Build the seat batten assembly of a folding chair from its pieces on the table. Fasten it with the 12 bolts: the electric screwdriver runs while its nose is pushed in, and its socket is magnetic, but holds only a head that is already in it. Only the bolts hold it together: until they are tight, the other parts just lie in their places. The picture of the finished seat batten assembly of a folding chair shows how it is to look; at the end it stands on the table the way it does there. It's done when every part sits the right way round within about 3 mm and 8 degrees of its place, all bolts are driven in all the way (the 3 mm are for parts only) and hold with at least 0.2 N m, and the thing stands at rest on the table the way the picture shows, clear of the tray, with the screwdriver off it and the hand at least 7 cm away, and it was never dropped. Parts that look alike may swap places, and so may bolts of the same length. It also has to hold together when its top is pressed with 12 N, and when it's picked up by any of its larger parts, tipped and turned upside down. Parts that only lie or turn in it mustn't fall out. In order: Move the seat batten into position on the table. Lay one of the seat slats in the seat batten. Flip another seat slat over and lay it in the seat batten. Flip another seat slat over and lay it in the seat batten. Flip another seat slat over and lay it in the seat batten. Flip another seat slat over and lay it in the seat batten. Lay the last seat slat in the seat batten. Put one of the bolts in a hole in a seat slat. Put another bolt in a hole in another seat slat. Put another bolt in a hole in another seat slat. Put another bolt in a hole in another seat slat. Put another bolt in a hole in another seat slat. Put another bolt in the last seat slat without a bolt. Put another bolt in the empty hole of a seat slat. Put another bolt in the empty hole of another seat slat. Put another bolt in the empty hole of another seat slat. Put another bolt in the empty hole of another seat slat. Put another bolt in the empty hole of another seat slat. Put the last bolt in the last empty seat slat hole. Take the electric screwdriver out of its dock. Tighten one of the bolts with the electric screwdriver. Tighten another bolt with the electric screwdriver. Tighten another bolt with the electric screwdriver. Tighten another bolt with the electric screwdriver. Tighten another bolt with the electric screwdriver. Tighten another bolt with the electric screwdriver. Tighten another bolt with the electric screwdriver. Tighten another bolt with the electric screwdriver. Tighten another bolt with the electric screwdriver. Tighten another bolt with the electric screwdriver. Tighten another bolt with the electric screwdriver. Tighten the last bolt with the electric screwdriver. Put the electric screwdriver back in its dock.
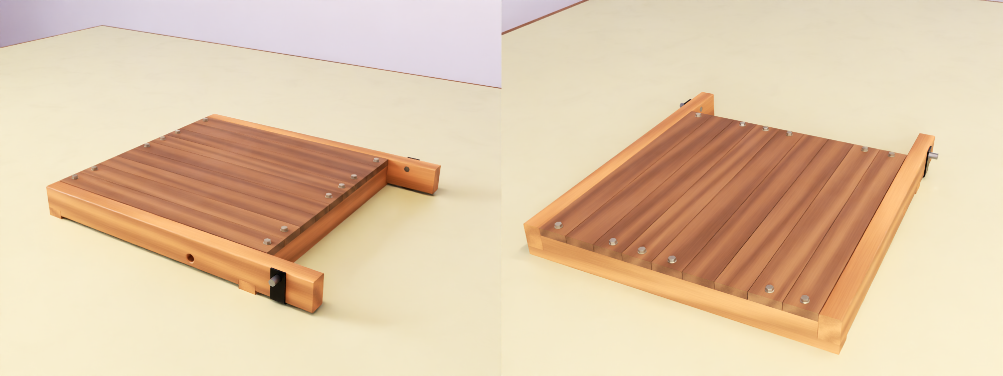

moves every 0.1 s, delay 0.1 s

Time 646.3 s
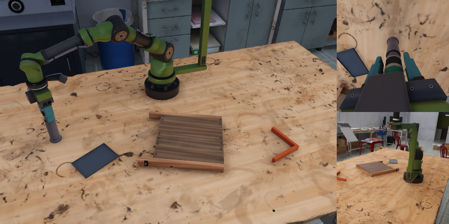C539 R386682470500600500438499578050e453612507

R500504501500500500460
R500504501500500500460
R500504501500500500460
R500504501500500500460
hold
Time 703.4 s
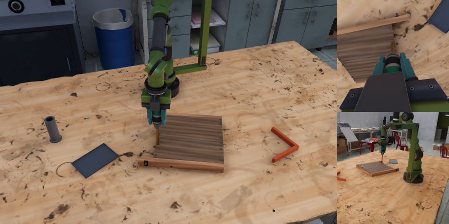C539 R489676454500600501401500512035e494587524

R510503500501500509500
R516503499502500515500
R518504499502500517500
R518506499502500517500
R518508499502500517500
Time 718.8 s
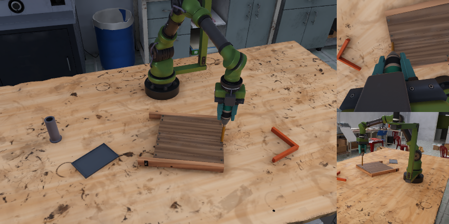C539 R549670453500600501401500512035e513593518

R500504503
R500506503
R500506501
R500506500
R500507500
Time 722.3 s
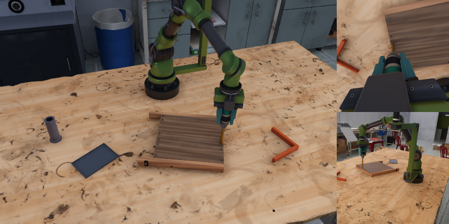C539 R549676453500600501401500512035e513593517

hold
hold
hold
hold
R500504500
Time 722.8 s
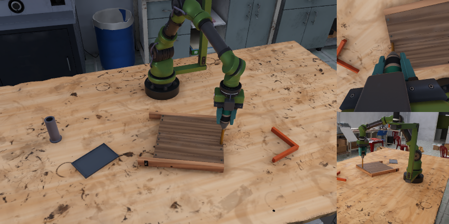C539 R549676453500600501401500512035e513593517

hold
hold
R500504501
hold
R500504500
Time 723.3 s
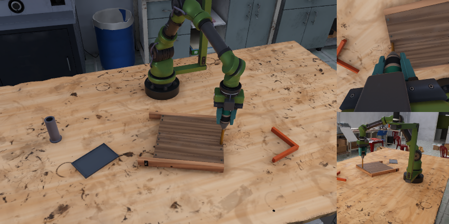C539 R549676453500600501401500512035e513593518

R500504500
hold
R500504500
hold
hold
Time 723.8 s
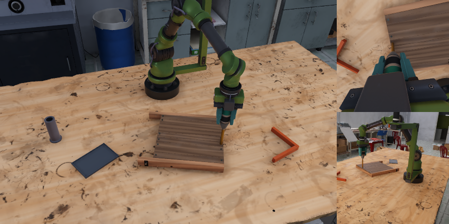C539 R549676453500600501401500511035e513593518

hold
hold
R500505500
hold
R500504500
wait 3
R496504501499500496500
R489502501498500489500
R484502502498500484500
R482504502498500482500
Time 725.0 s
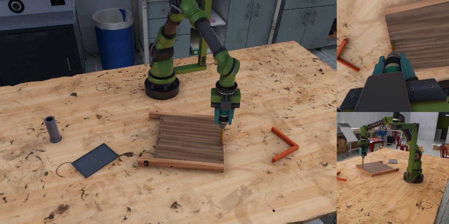C539 R547676454508600500401508511035e510591519

R483505502498500483500
R483506502498500483500
R487505502498500487500
R493501501499500493500
R500497500500499500500
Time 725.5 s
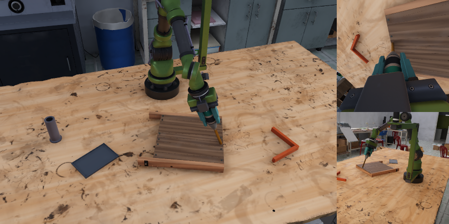C539 R538677455539592495409539511035e498587523

R505492500501500505500
R509487500501500510500
R513486498501500513500
R514488500502500513500
R512493503501500511500
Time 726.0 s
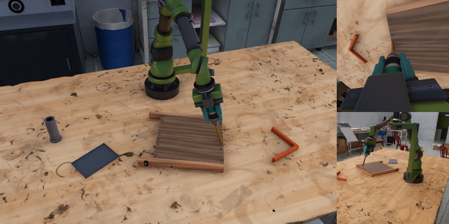C539 R540674455530595497405531511035e501587524

R511496507501500511500
R514497510501500513500
R514497510501500512500
R511497508500500509500
R506498504500500506500
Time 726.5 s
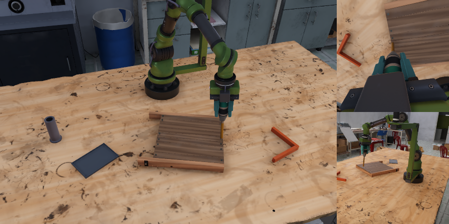C539 R548671458505600499401505511035e509589523

R503499502
hold
hold
hold
hold
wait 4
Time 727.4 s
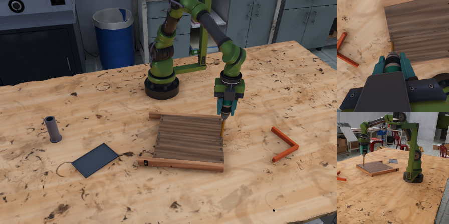C539 R550670459500600499401500511035e511590523

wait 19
R500501502
R500503504
R500505503
R500506501
R500507500
R500507500
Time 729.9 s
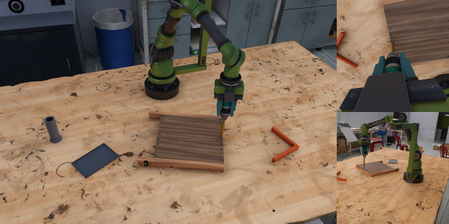C539 R550673460500600499401500511035e511590523

R500507500
hold
hold
hold
hold
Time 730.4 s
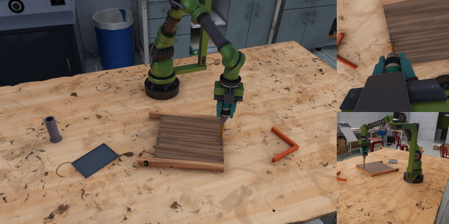C539 R549674460499600499401499511035e511590523

R503504501500500498500
R500504500
hold
hold
R500504501
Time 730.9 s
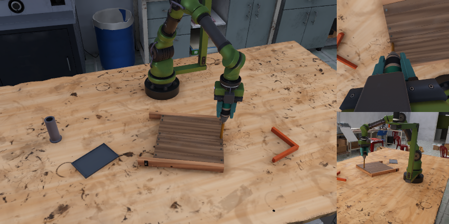C539 R550674460500600500401500512035e511590523

hold
hold
hold
R500504500
hold
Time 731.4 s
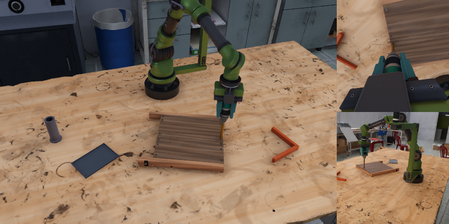C539 R550675460500600499401500511035e511590523

hold
hold
R500504501
hold
hold
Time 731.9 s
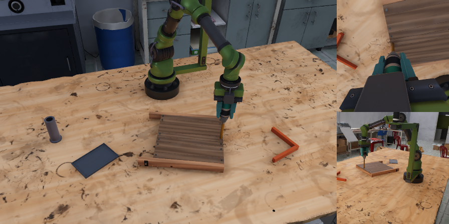C539 R550675460500600500401500511035e511590523

R500504500
hold
hold
R500504501
hold
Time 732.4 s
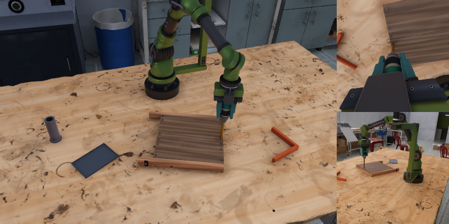C539 R550675460500600500401500511035e511590522

hold
R500504500
hold
hold
R500504501
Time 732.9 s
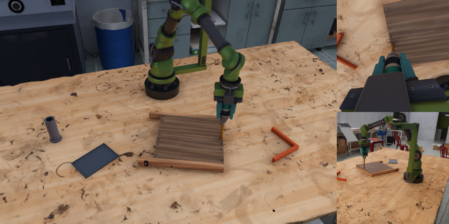C539 R550675460500600500401500511035e511590522

hold
hold
hold
R500504500
hold
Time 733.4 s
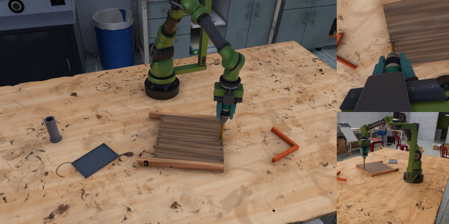C539 R550675460500600499401500511035e511590522

hold
R500504501
hold
hold
hold
